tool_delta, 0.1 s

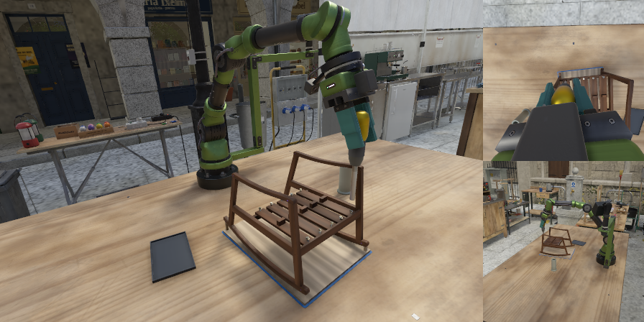R 213 142 448, 21 94 -27, -78 0 -62, 38. Camera 416, -3 35 94, 100 9 0

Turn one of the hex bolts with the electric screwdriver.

R502500489500500500490
